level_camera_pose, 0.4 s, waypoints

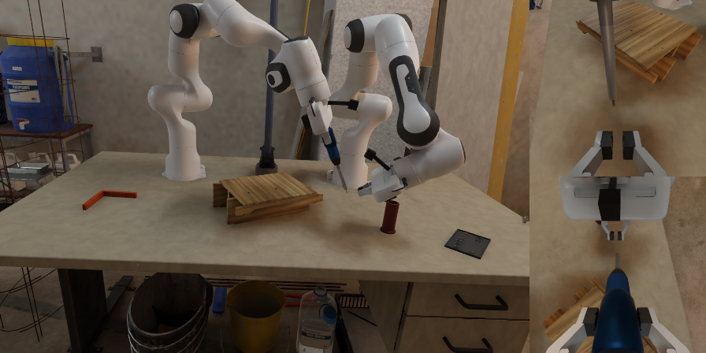R 193 215 968, 40 91 -7, -25 3 -97, 37. L 308 368 948, -81 54 22, 27 0 96, 9. Camera 515, 2 33 94, 100 -5 0
R548554492540591493475503403037 L577592487419554522527500596009

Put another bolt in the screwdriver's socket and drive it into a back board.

R532551500539592494476504403027 L589593486445564553570500572010
